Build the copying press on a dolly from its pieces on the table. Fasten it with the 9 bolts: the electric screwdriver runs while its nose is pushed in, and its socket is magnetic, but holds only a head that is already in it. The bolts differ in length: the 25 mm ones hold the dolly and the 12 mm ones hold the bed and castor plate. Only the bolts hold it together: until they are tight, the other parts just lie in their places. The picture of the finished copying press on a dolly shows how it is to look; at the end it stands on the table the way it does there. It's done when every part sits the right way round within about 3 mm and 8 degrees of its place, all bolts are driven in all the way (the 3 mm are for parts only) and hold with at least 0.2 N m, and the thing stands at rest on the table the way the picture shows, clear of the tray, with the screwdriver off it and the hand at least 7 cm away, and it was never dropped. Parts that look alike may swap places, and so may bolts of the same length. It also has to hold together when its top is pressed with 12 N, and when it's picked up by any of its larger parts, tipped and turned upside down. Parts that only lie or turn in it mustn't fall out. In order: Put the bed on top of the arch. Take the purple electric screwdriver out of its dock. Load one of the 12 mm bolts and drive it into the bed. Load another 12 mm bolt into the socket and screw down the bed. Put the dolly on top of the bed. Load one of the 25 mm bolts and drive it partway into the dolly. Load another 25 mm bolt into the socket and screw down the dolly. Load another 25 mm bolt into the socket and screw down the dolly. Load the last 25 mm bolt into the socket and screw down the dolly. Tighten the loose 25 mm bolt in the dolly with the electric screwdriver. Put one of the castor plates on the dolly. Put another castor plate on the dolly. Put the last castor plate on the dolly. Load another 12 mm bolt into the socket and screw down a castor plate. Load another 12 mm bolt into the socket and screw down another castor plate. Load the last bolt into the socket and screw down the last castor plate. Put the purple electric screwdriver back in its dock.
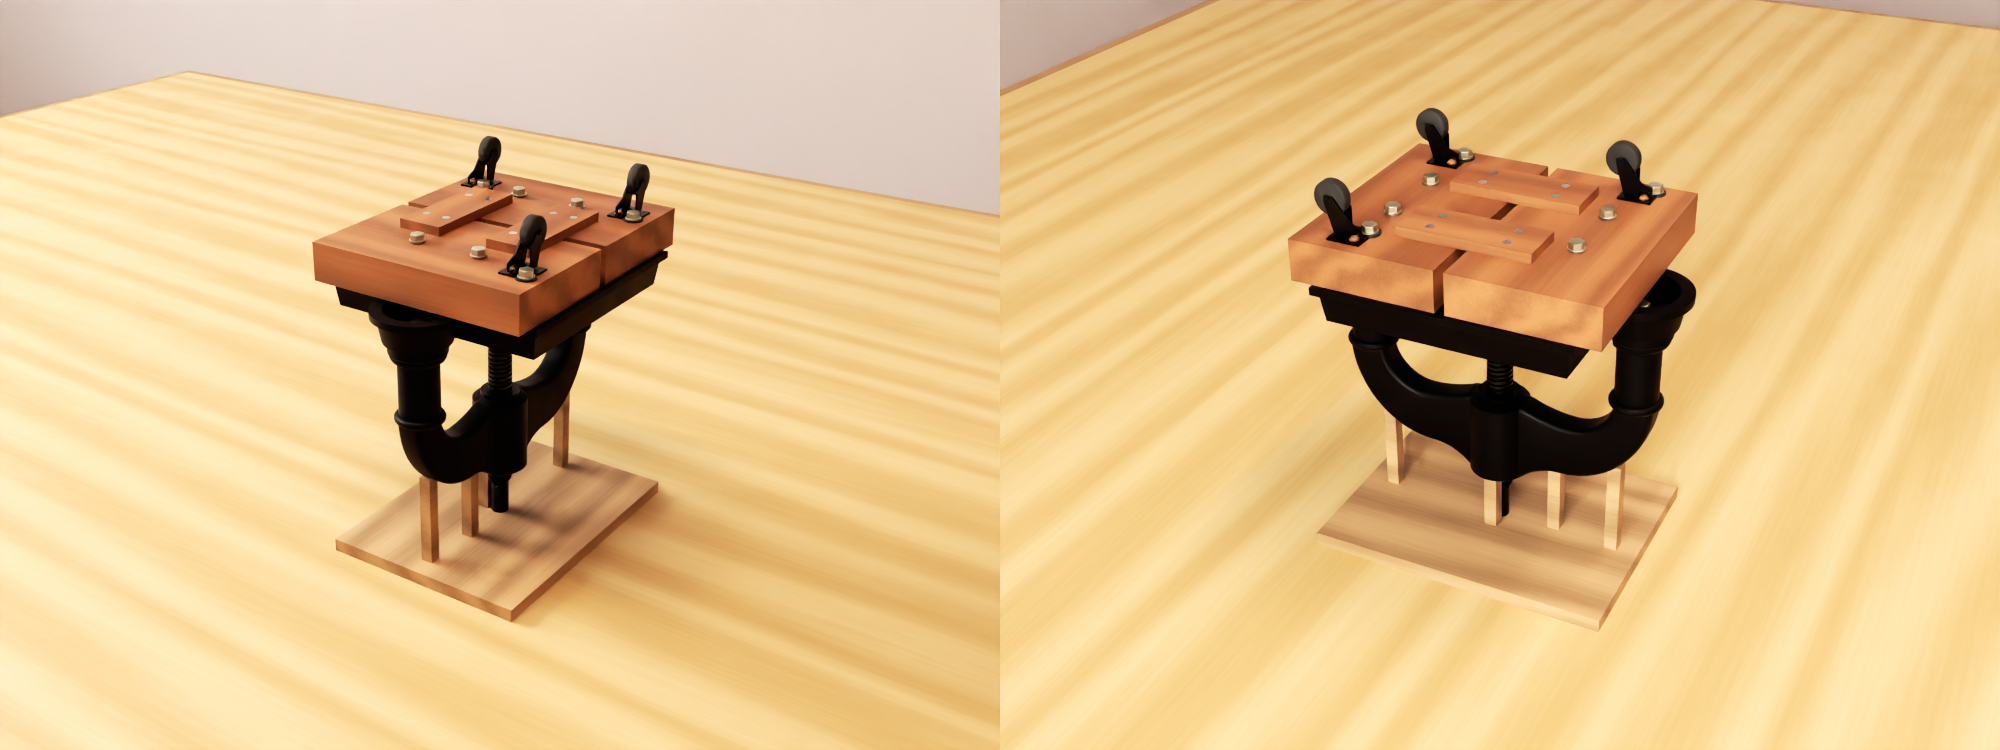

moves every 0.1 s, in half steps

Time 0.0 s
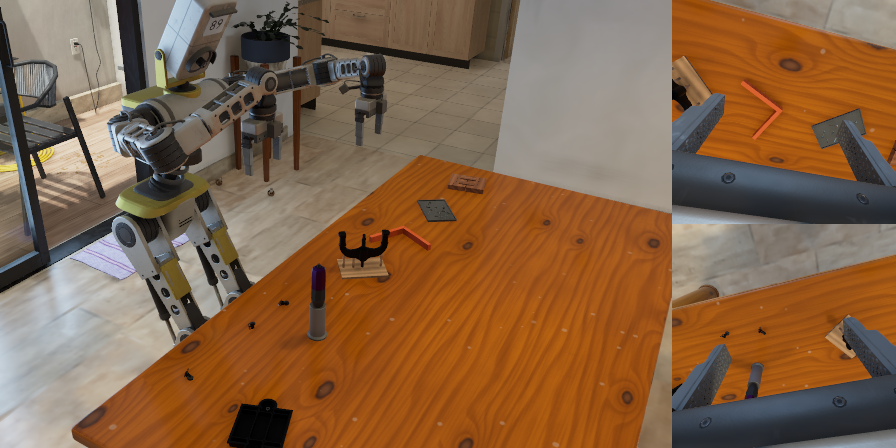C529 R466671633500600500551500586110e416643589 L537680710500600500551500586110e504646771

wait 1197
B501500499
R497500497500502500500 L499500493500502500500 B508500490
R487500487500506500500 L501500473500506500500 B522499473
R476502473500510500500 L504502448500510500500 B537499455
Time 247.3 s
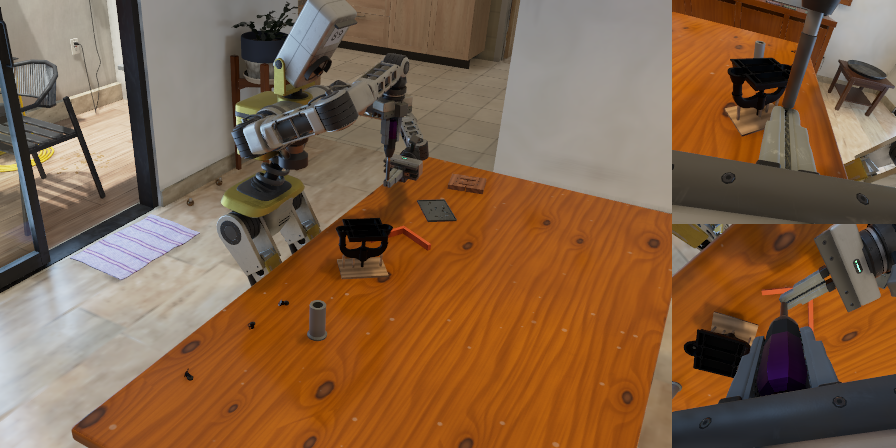C529 R551674691500600501577499564032e511632631 L551707690448517416415500552002e567690808

R500502500500504500500
R500502500500518500500
R500502500500532500500
R500500500500536500500
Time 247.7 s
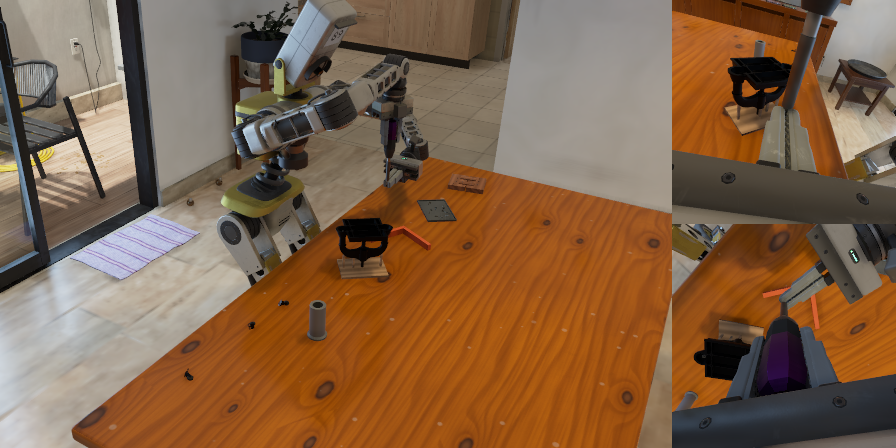C529 R551675691500600501586500551032e510631632 L551707690448518416415500552002e567690808

R500500500500536500500
R500500500500536500500
R500500500500536500500
R500500500500536500500
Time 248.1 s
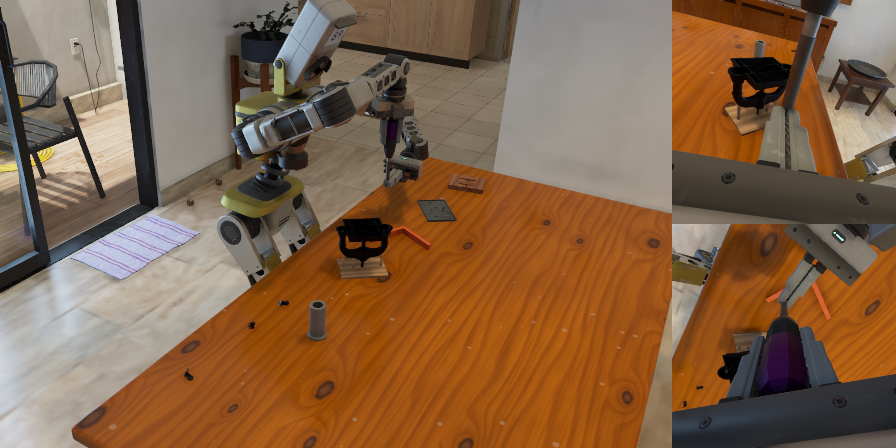C529 R551675691500600501597500526032e510630632 L551707690449518416415500552002e567690808

R498500501500536500500
R498500501500536500500
R500500500500536500500 L500498500
R500498500500536500500
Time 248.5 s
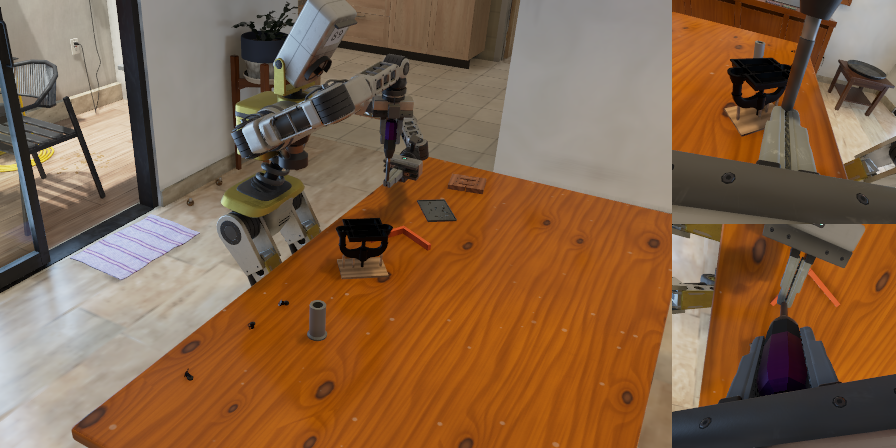C529 R551675691500600500600500499032e509628632 L550707690448517416415500552002e567690808

R500498500500536500500
R500498500500536500500
R500498500500536500500
R500498500500536500500
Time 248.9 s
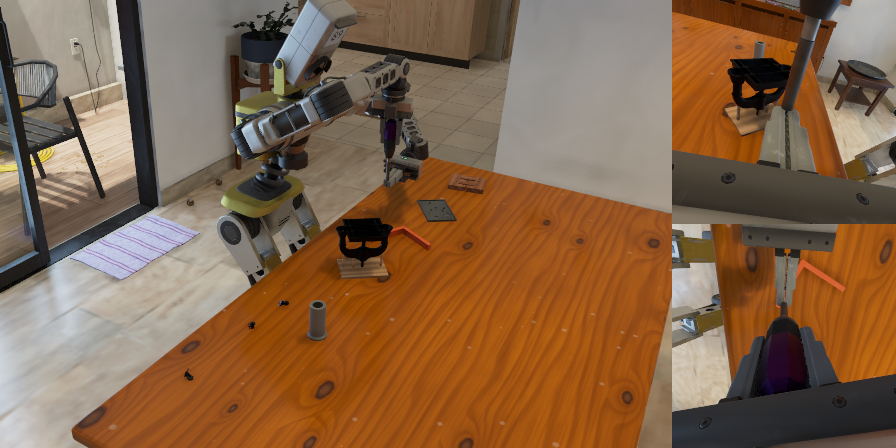C529 R551675691500600501596500472032e508626633 L551707690448517416415500552002e567690808

R498498501500534500500
R498498501500534500500
R500498500500528500500
R500500500500510500500
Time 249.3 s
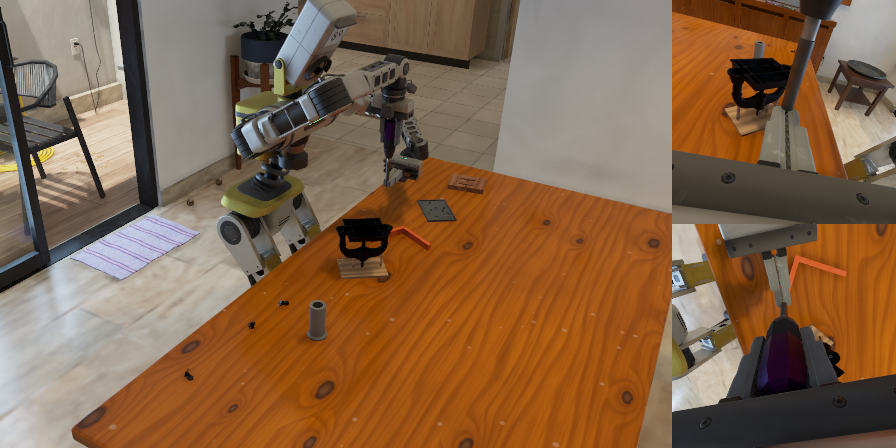C529 R551675691500600500587500451032e507624633 L551707690448517416415500552001e567690808

R500500500500496500500
hold
hold
hold
hold
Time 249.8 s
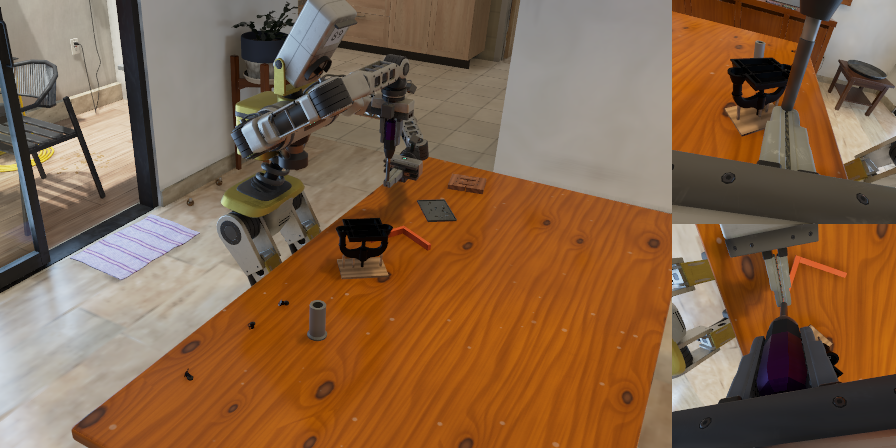C529 R551675691500600500589500454032e507625633 L551707690448517416415500552001e567690808

Re533562483
hold
hold
hold
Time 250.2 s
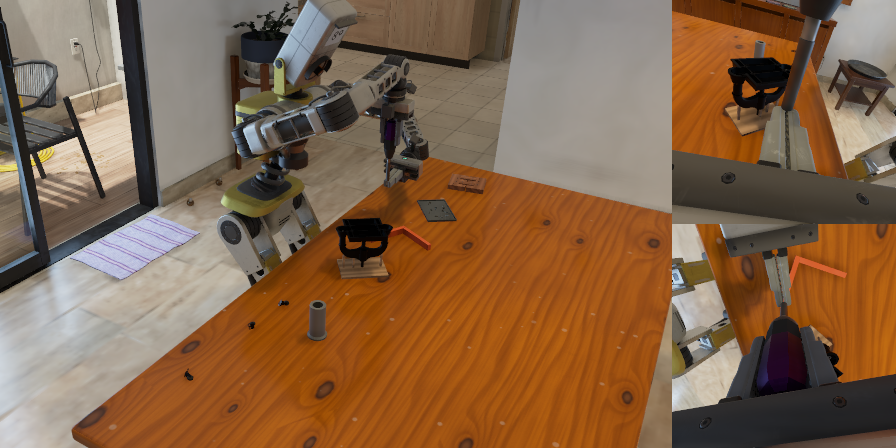C529 R551675691500600501589500454032e511632631 L551707690448518416415500552001e567690808

R498498501
hold
hold
hold
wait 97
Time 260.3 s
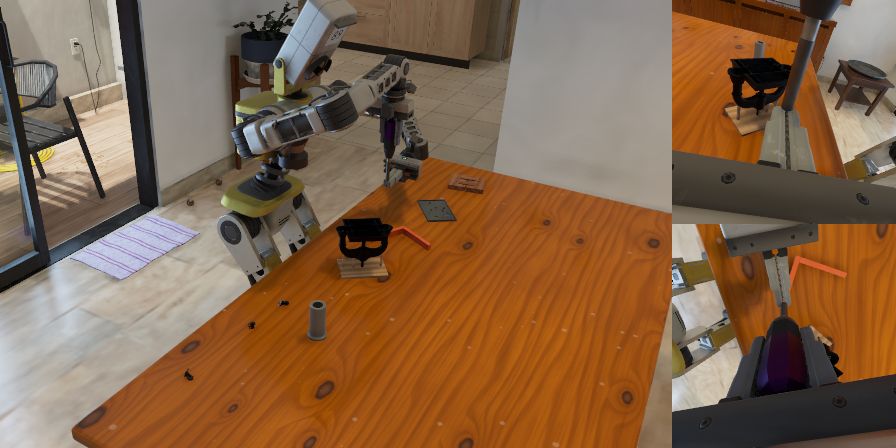C529 R551675691500600500589500454032e511632631 L551707690448517416415500552001e567690808

L500500500500500500514
L500500500500500500511
hold
R497496497 L502500506
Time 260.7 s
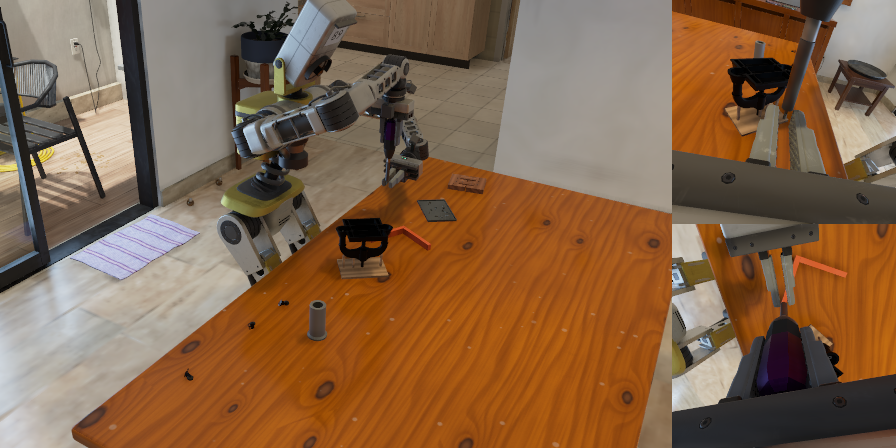C529 R551675691500600500589500454032e511632631 L551707690448517416415500552012e567690808

R495492491 L507500515
R492492475500502500500 L519504523503498500500
R492496455500506500500 L530508530508498501500
R491502430500510500500 L546518534518494503500
